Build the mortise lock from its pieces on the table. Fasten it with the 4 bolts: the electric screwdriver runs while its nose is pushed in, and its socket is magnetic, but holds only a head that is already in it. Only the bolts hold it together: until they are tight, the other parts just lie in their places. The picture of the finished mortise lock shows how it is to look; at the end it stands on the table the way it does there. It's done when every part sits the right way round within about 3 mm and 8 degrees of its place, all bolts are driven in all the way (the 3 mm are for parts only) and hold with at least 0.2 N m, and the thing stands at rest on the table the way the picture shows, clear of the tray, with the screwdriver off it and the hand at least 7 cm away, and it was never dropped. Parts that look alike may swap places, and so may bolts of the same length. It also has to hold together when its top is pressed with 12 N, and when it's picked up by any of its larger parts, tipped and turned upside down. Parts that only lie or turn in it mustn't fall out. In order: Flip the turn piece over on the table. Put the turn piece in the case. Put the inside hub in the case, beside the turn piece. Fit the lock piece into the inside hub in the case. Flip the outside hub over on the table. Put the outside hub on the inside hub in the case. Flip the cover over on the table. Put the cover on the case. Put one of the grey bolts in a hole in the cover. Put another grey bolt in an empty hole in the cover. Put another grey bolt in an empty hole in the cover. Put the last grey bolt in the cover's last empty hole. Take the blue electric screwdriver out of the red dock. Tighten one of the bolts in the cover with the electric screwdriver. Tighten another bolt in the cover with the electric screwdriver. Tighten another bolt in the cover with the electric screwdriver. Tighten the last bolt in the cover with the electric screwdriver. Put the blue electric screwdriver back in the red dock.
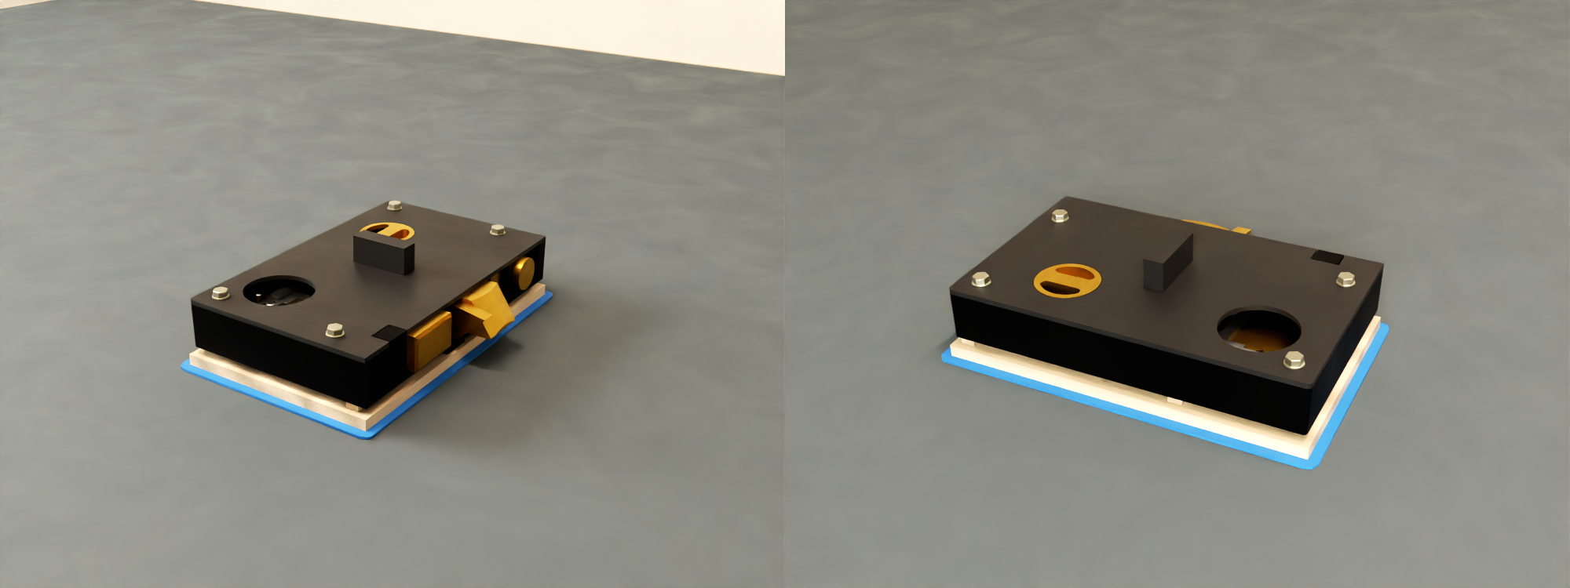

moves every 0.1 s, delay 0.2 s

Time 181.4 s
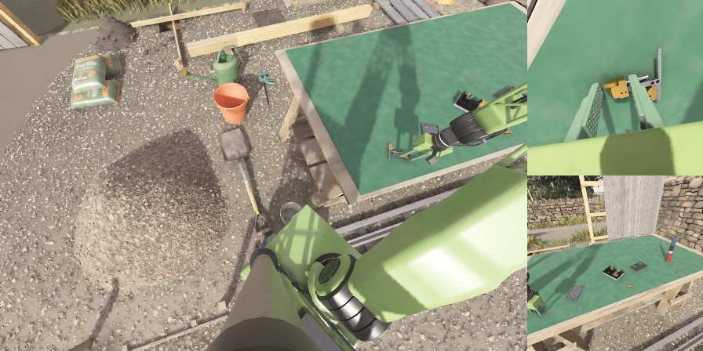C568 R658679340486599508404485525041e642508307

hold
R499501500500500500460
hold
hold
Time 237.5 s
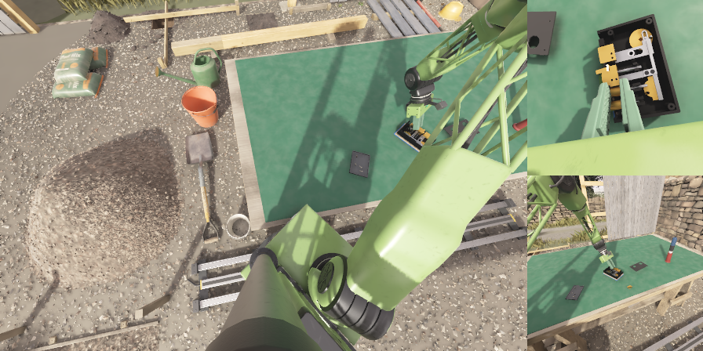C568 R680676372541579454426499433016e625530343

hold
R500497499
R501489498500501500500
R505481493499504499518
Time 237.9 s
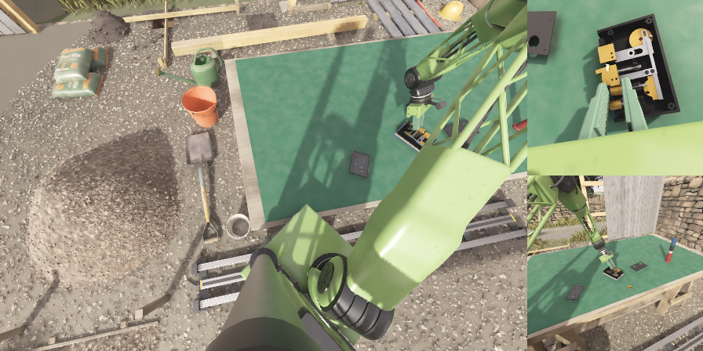C568 R680676372540579454426499433021e625530342

R512479480497512497500
R519484467495520495527
R523492460493523495500
R522500457492523496512
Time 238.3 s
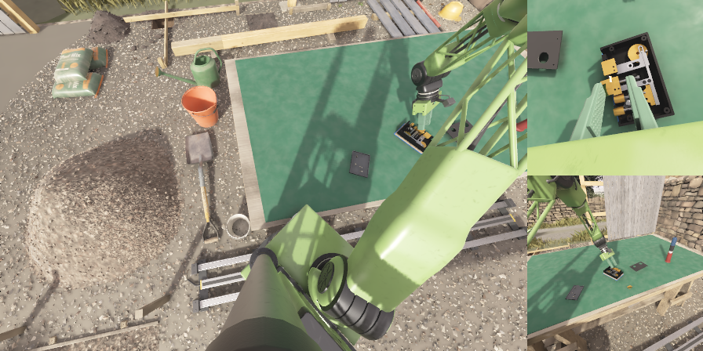C568 R684668366537576447418500443044e629527338

R521505455491523497500
R519508454490522498503
R516510456489521498500
R513510460489518499500
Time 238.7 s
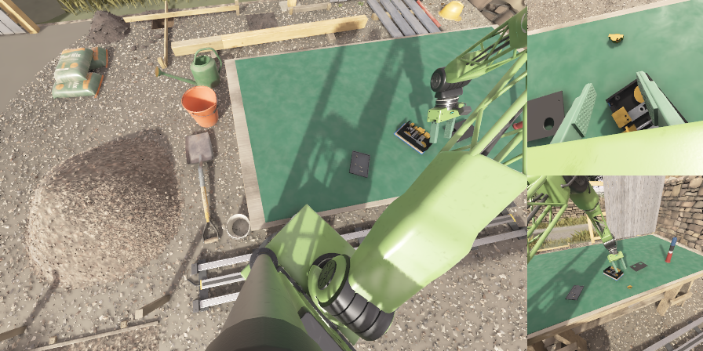C568 R694669347518567428403500475067e644535334

R508510467491514500500
R504509475494510500500
R502507483496506500500
R501503489497503500500
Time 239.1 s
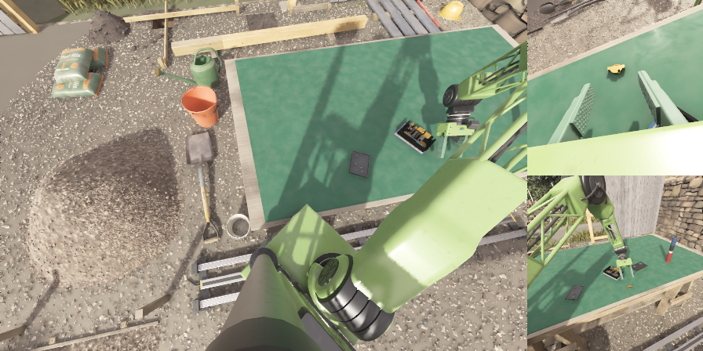C568 R699673331499556417400500500067e657543331

R500501495
hold
hold
hold
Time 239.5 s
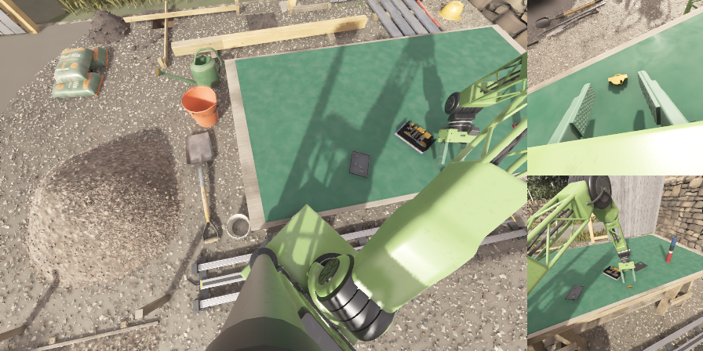C568 R700675327496553416400500505067e659545330

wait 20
R499502496500501501482
R498507489500502501500
R498510485500502500476
R498510485500502500500
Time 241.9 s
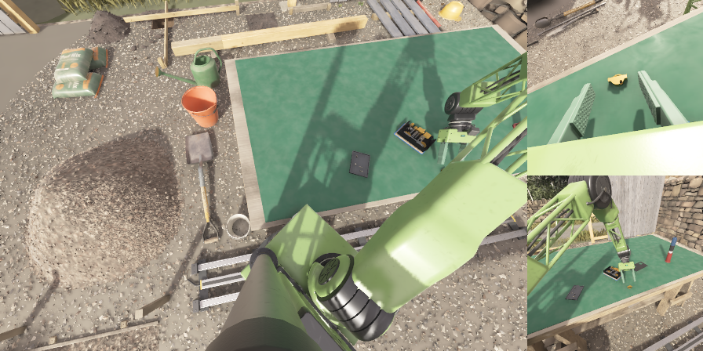C568 R699676326495553416400499506060e660545329

R498508488500502501500
R499504494
hold
hold
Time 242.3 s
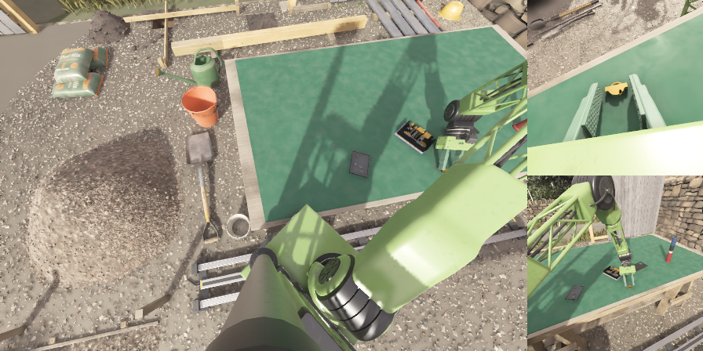C568 R698680320492553416400498508042e662546328

hold
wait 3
R500501499500500499500
R500503497
R500502497
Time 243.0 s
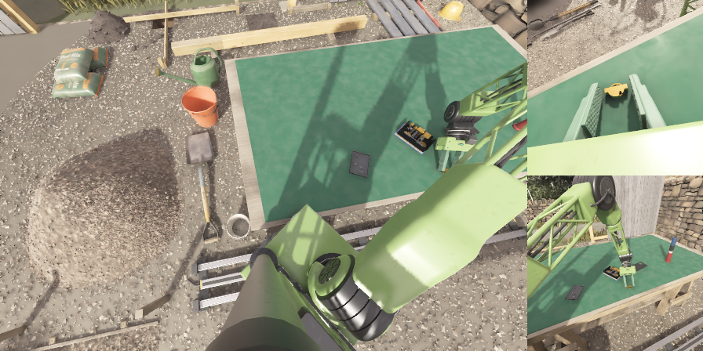C568 R698680320492553416400498508042e662546328

R501501498500500500492
R500500499
R500501499500499500460
hold
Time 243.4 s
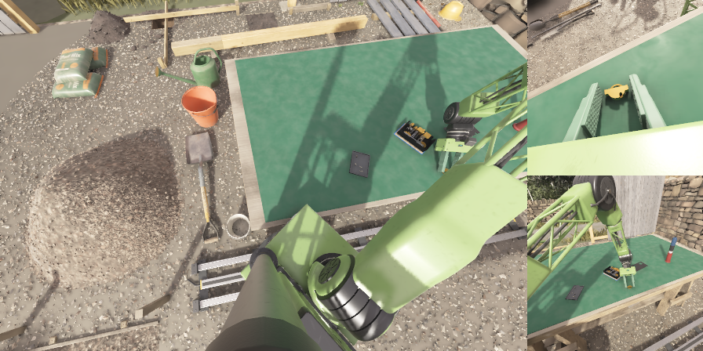C568 R699680319492553416400499508034e663546328

hold
hold
hold
hold
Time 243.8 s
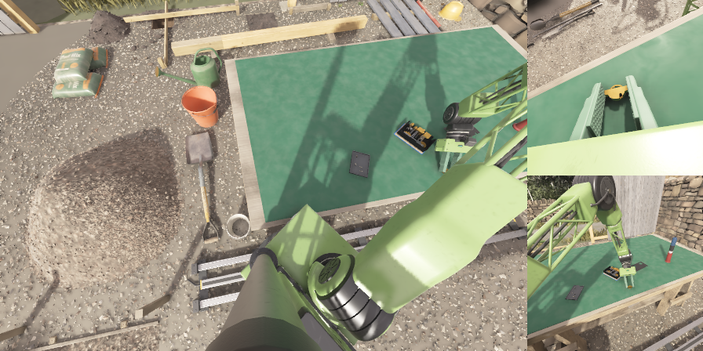C568 R699680319493553416400499508033e662546328

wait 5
R500499500
R500494500502500502500
R500488502505500506500
R502489506512500515500
R503494511520499523500
R504497514526496526500
